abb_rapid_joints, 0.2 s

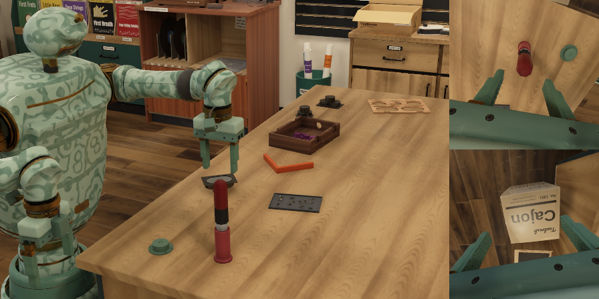R joints 112 79 -93 114 133 -116 64, 441 -400 177, 0 0 -100, -17 99 0, 110. L joints 107 1 -71 54 135 -139 19, 600 16 258, 0 0 -100, -100 -6 0, 62. Torso joints 231. Base. Camera 1283 -1174 855, -45 81 -38, 88 48 -3
T_ROB_R: MoveAbsJ [112.1,78.6,-93.5,113.8,132.6,-115.9,64.0], vmax, fine, tool0;
T_ROB_R: g_MoveTo 110.0;
T_ROB_L: MoveAbsJ [107.2,0.6,-70.9,53.8,135.0,-138.7,19.0], vmax, fine, tool0;
T_ROB_L: g_MoveTo 62.0;
Set_torso [230.5];
Set_base [0.0,0.0,0.0];

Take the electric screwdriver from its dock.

! wait
